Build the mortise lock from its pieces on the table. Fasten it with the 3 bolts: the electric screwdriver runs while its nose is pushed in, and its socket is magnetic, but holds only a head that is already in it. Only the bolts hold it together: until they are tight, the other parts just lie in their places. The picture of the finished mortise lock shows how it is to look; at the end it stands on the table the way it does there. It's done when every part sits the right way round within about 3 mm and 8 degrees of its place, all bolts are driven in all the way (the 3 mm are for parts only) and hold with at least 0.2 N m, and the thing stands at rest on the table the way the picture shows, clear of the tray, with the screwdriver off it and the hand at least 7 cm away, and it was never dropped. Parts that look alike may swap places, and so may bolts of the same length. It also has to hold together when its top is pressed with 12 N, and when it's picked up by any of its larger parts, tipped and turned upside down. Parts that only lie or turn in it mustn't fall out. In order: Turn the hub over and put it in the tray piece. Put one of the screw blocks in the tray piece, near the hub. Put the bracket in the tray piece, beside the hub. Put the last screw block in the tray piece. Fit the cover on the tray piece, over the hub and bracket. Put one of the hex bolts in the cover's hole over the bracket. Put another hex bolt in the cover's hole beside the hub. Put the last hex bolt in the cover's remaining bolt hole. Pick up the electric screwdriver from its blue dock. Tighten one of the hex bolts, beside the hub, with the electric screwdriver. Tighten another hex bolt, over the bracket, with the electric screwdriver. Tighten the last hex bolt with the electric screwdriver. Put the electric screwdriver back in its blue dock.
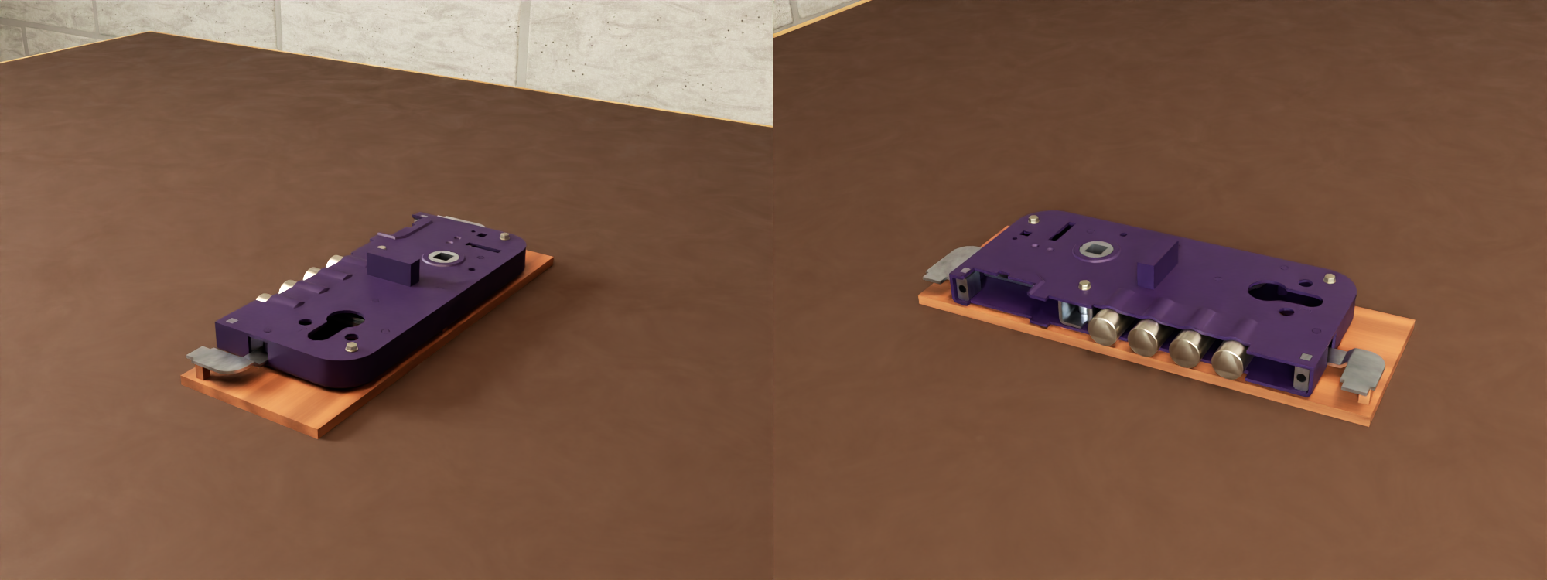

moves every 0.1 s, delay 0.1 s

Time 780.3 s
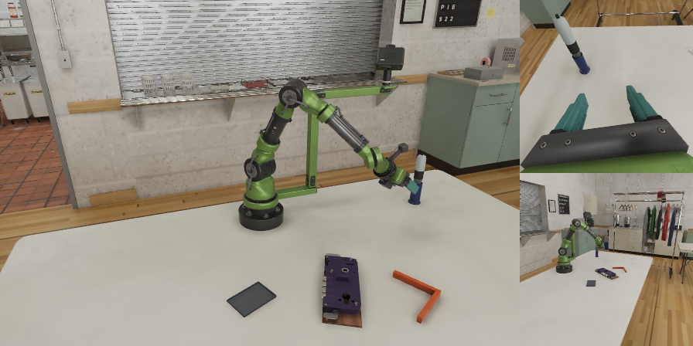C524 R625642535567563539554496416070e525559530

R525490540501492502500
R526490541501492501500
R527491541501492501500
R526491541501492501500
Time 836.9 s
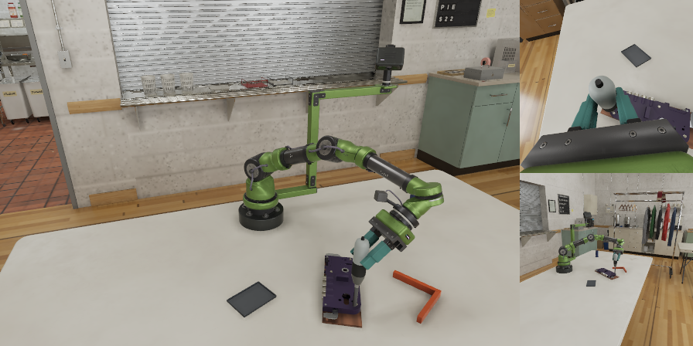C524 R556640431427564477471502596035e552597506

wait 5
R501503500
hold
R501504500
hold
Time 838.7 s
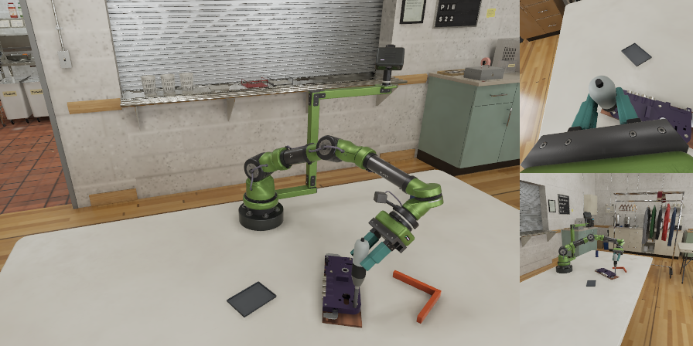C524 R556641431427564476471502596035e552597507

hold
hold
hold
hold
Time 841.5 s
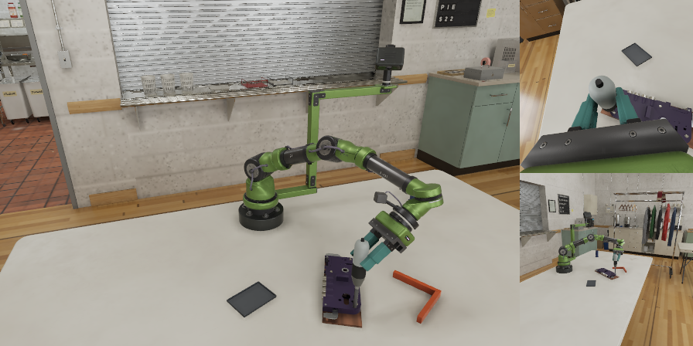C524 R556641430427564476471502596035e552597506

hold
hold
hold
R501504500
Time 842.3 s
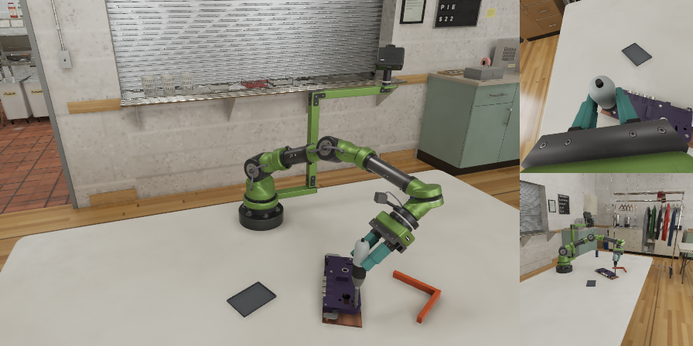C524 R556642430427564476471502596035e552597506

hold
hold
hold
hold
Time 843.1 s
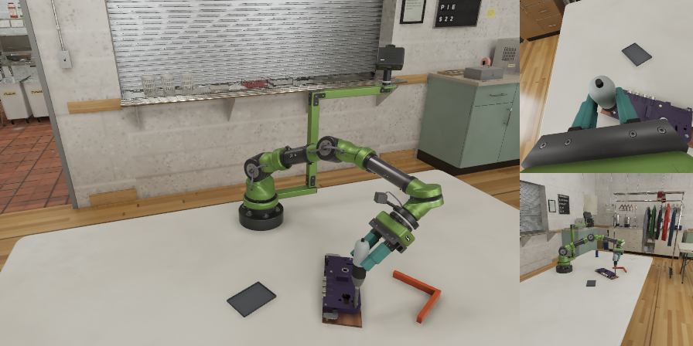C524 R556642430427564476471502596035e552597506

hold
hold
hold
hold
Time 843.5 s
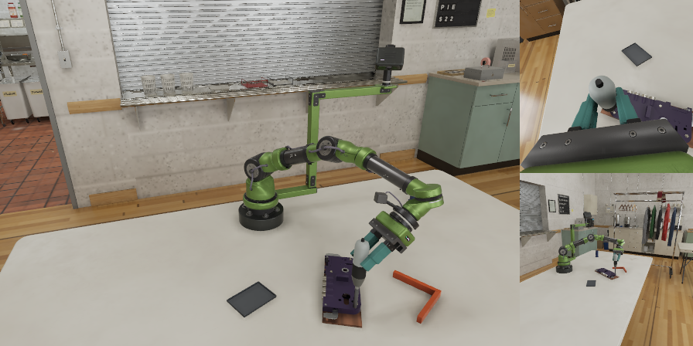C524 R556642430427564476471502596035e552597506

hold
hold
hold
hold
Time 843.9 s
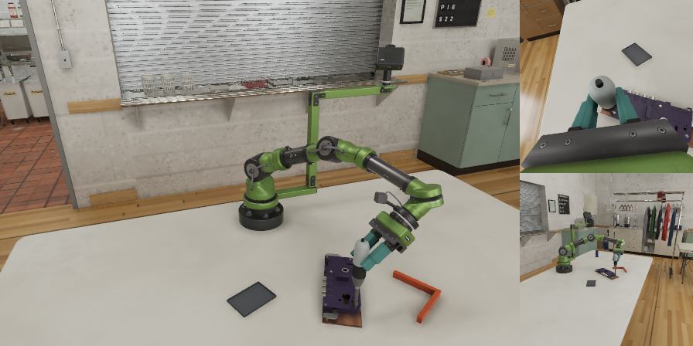C524 R556642430427564476471502596035e552597506

hold
hold
hold
hold
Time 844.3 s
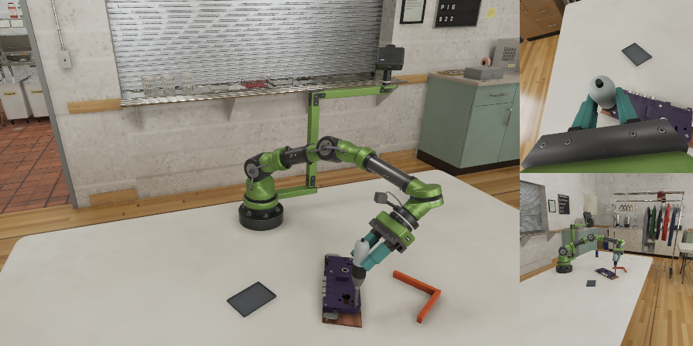C524 R556642430427564476471502596035e552597506

hold
hold
hold
hold
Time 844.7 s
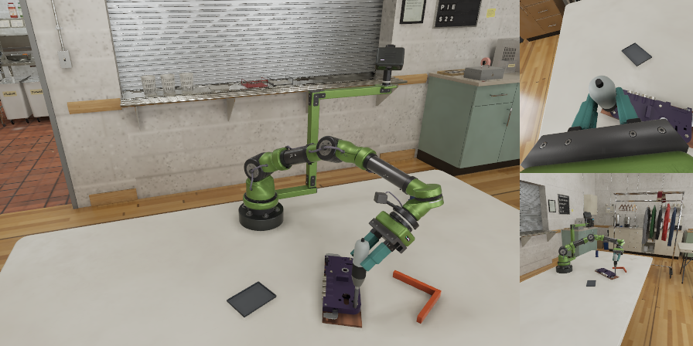C524 R556642430427564476471502596035e552597506

hold
hold
hold
hold
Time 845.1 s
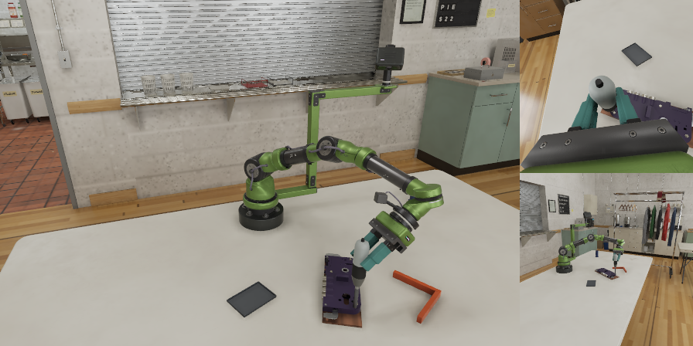C524 R556642430427564476471502596035e552597506

hold
hold
hold
hold
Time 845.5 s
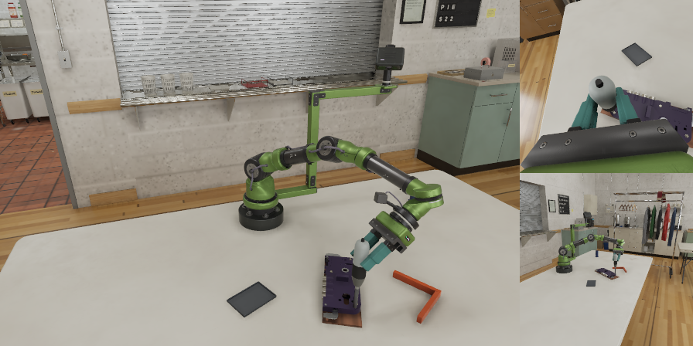C524 R556642430427564476471502596035e552597506

hold
hold
hold
hold
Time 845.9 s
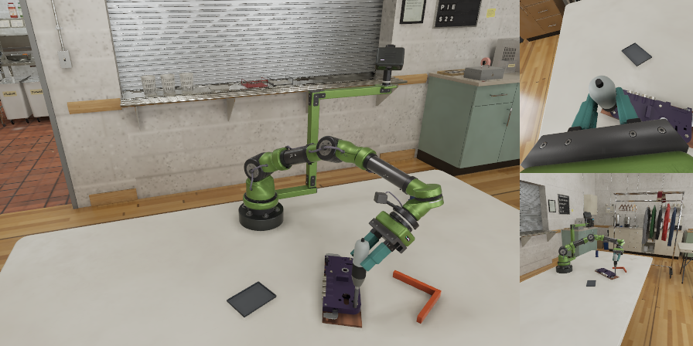C524 R556642430427564476471502596035e552597506

hold
hold
hold
hold
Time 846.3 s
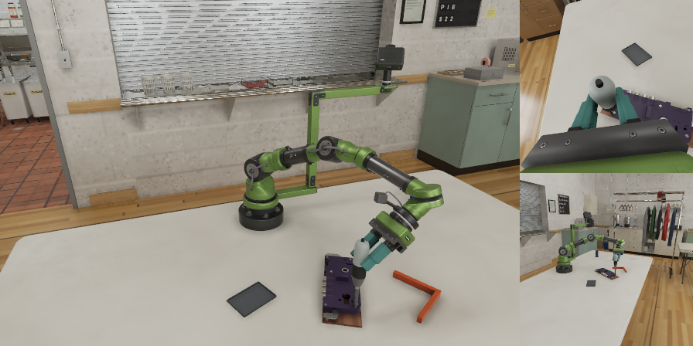C524 R556642430427564476471502596035e552597506

hold
hold
hold
hold
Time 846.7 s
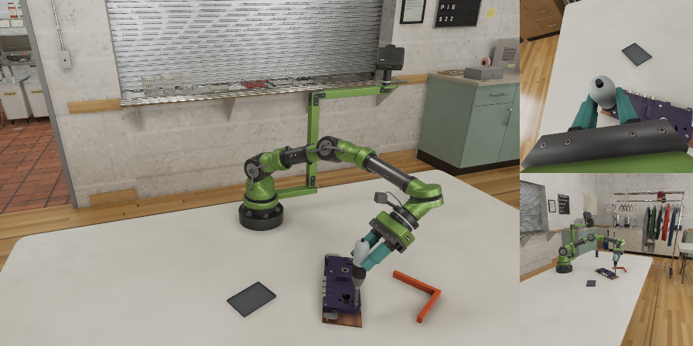C524 R556642430427564476471502596035e552597506

hold
hold
hold
hold
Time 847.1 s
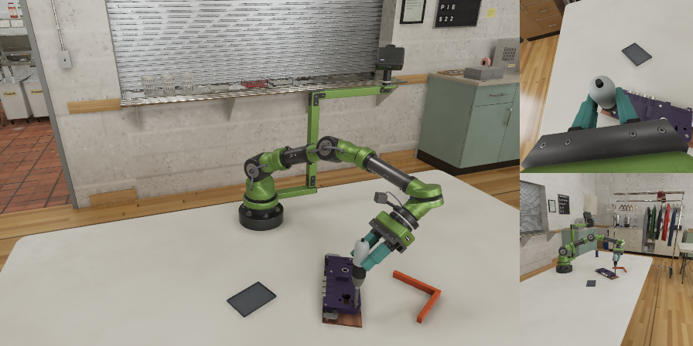C524 R556642430427564476471502596035e552597506

hold
hold
hold
hold
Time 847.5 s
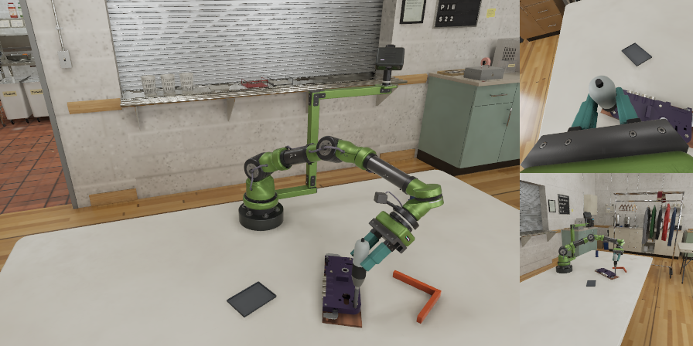C524 R556642430427564476471502596035e552597506

hold
hold
hold
hold
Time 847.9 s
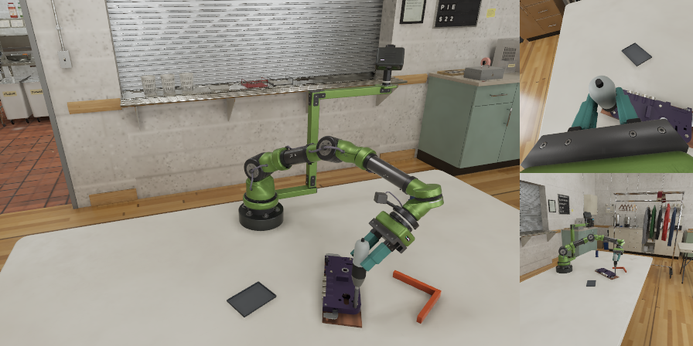C524 R556642430427564476471502596035e552597506

hold
hold
hold
hold
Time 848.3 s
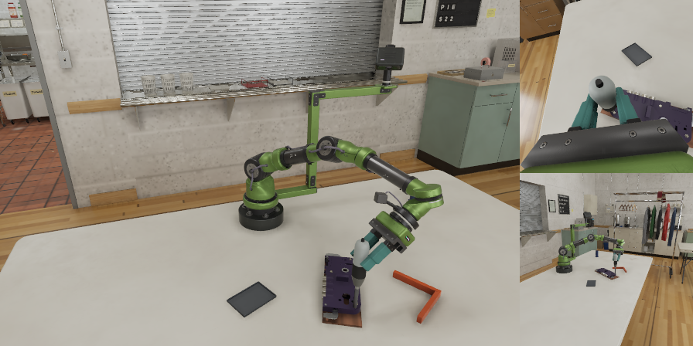C524 R556642430427564476471502596035e552597506

hold
hold
hold
hold
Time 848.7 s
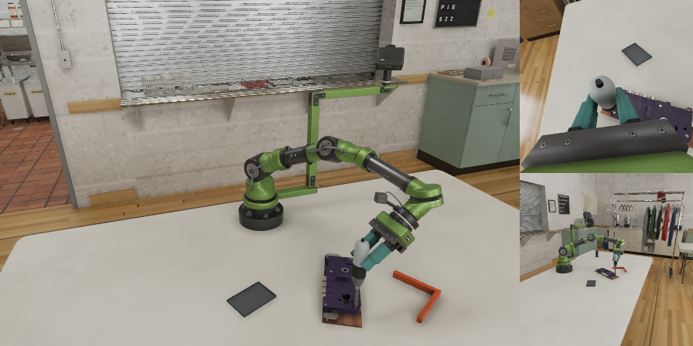C524 R556642430427564476471502596035e552597506

hold
hold
hold
hold
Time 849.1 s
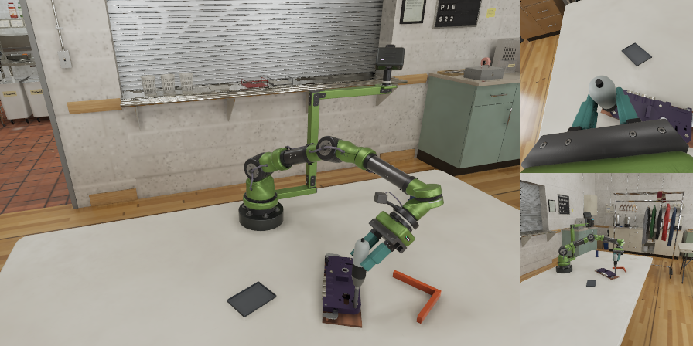C524 R556642430427564476471502596035e552597506

hold
hold
hold
hold
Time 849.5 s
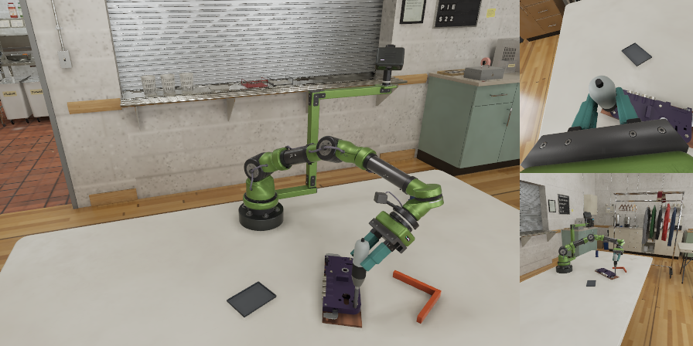C524 R556642430427564476471502596035e552597506

hold
hold
hold
hold
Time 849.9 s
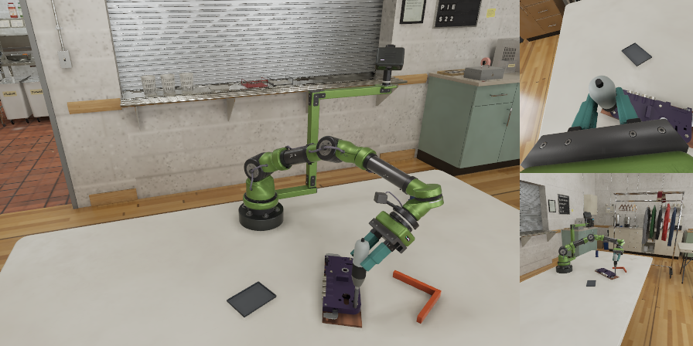C524 R556642430427564476471502596035e552597506

hold
hold
hold
hold
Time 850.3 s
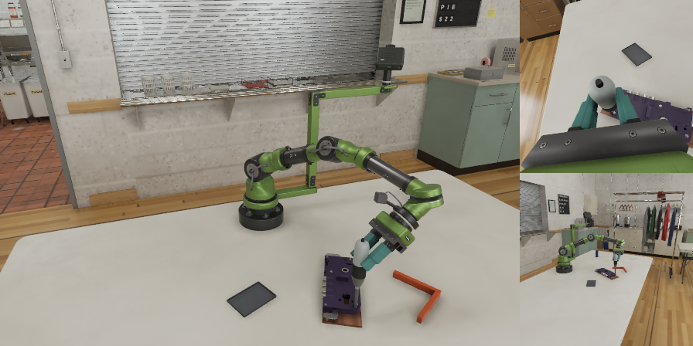C524 R556642430427564476471502596035e552597506

hold
hold
hold
hold
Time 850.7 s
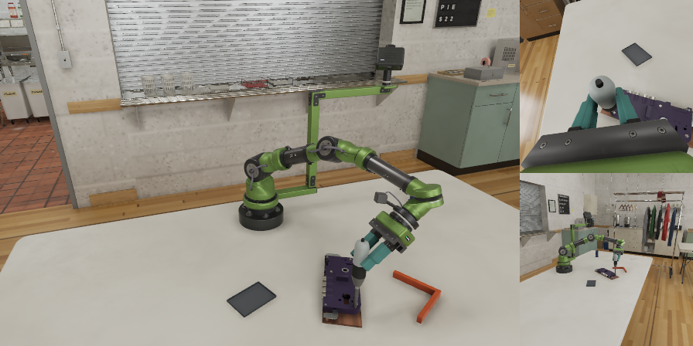C524 R556642430427564476471502596035e552597506

hold
hold
hold
hold
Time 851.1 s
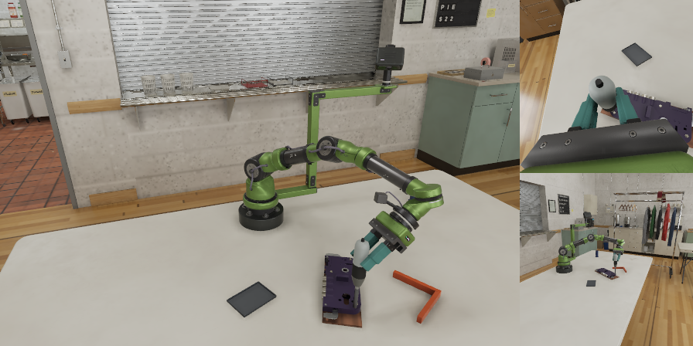C524 R556642430427564476471502596035e552597506

hold
hold
hold
hold
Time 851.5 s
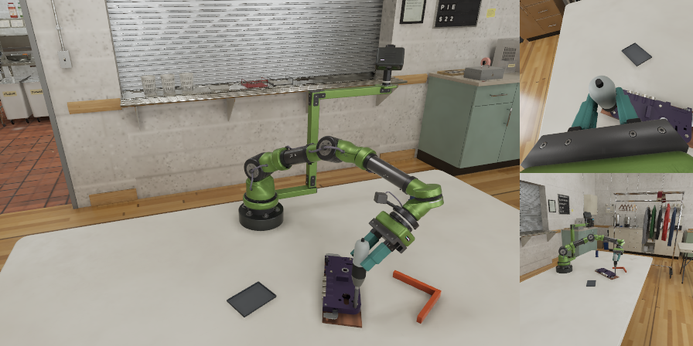C524 R556642430427564476471502596035e552597506

hold
hold
hold
hold
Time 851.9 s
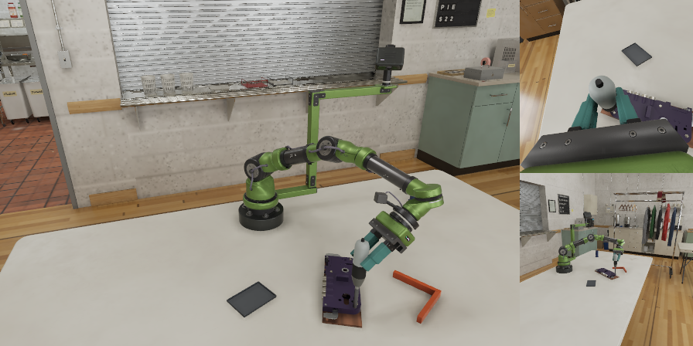C524 R556642430427564476471502596035e552597506

hold
hold
hold
hold
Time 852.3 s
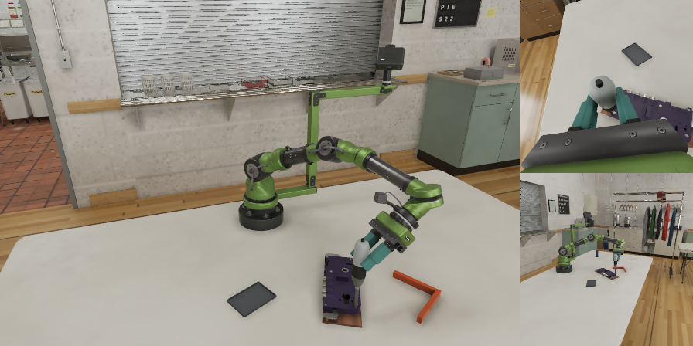C524 R556642430427564476471502596035e552597506

hold
hold
hold
hold
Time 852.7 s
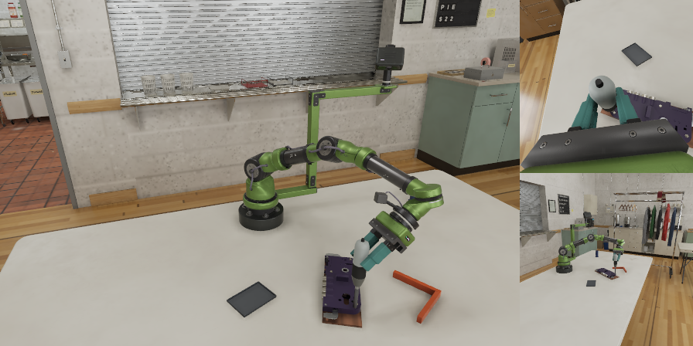C524 R556642430427564476471502596035e552597506

hold
hold
hold
R500503501
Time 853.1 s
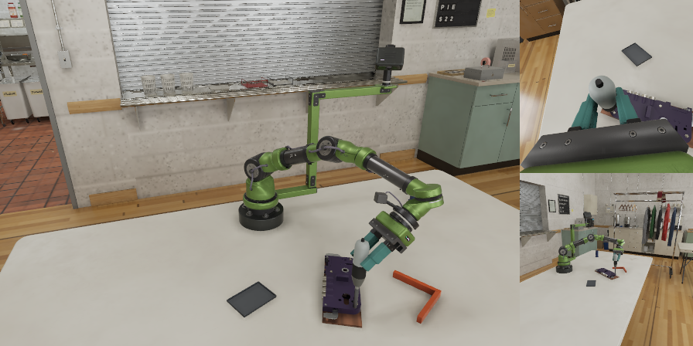C524 R556642430427564476471502596035e552597506

R500501501
R501499500
R501498500
R500497500
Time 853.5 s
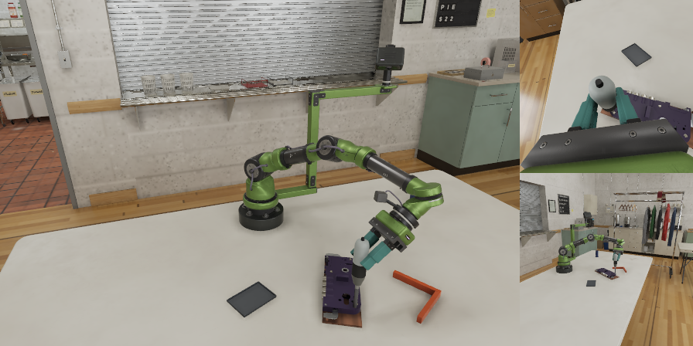C524 R556641431427565477471502596035e552597507

R500494500
R501492500
R500492500
R500493500
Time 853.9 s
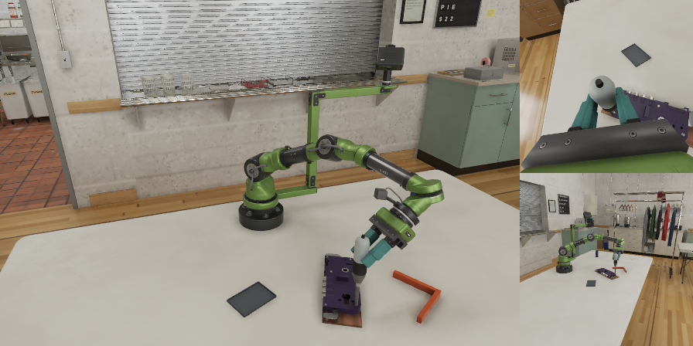C524 R557639431428565477471502596035e552596507

R500495500
R500497500
hold
hold
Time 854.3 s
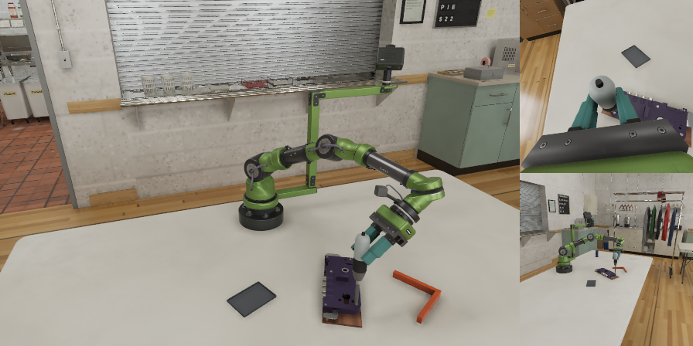C524 R556637431428565477471502596035e552596507

R500499500
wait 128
R501501501501500500500
R501502502502500499500
R501502502
R501501501501500499500
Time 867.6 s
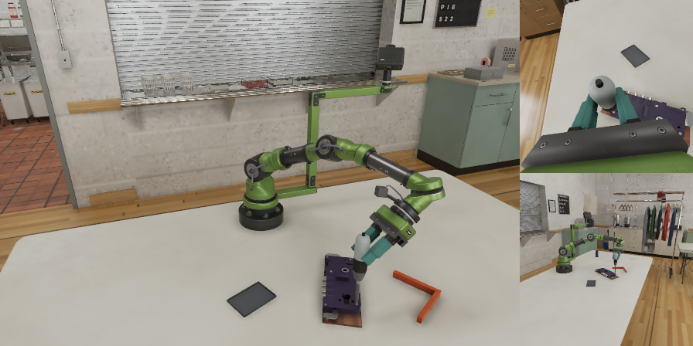C524 R557638431428566478471501596035e552596506

hold
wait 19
R500500500
R500501500
R500502500
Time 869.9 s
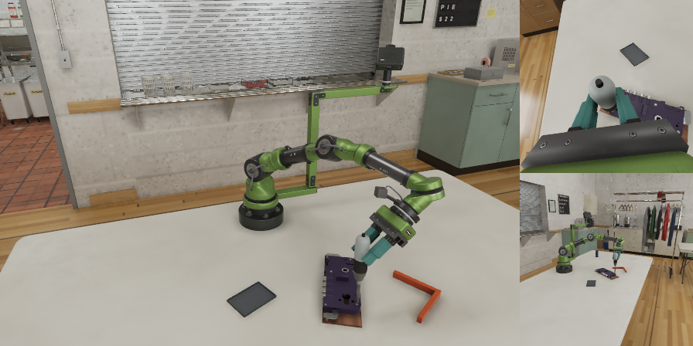C524 R557639431429567478471500596035e552596506

R500502500
R500502500
R500502500
hold
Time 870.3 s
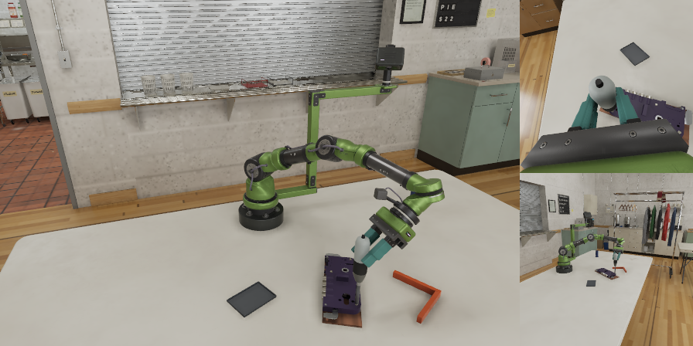C524 R557640431429567478471500596035e552596506

R500501500
R500502500
R500503500
R500504500
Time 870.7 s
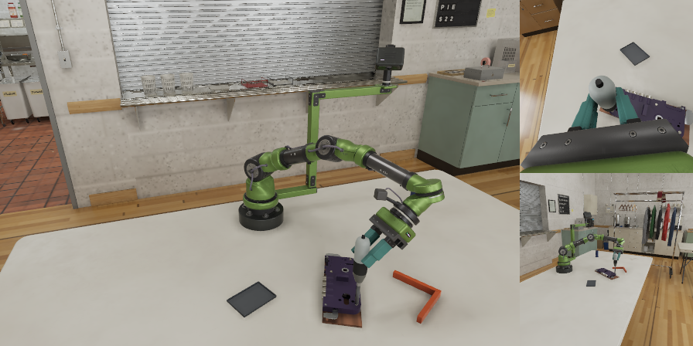C524 R557640431429567478471500596035e552596506

R500504500
R500504500
hold
hold
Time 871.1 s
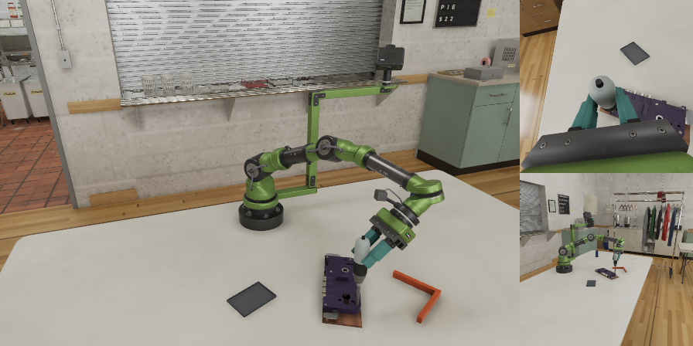C524 R557640431429567478471500596034e552596506

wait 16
R500503500
hold
R500504500
hold
hold
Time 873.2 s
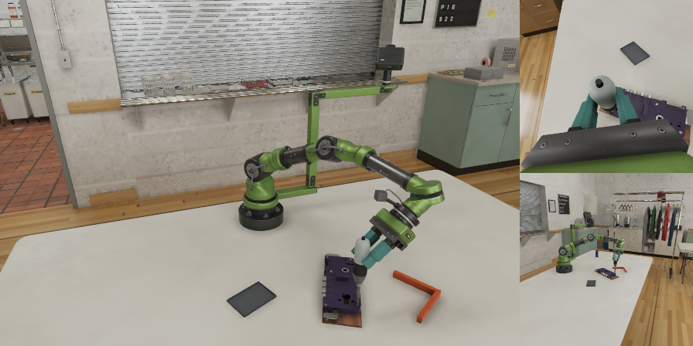C524 R557641431429567478471500596034e552596506

hold
R499504501
hold
R500504500
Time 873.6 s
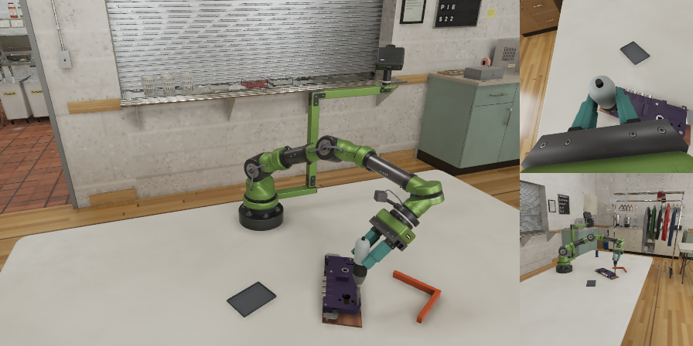C524 R557641431429567478471501596034e552596506

R500504500
hold
hold
hold
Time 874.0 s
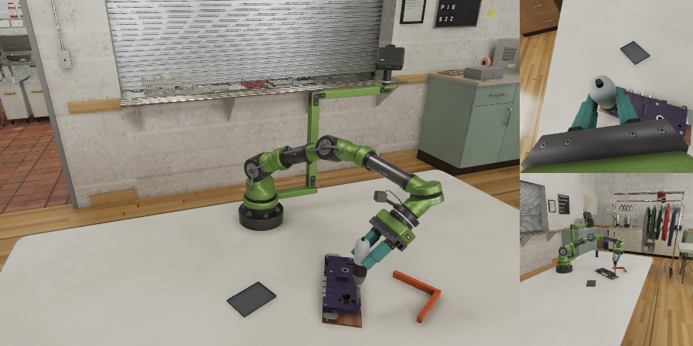C524 R557641431429567478471500596034e552596506

hold
hold
hold
hold
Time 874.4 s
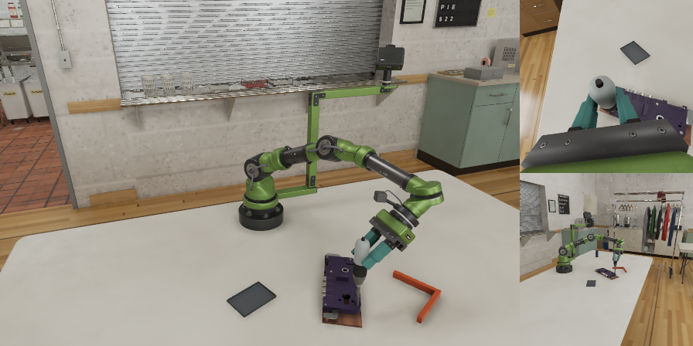C524 R557641431429567478471500596034e552596506

hold
hold
hold
hold
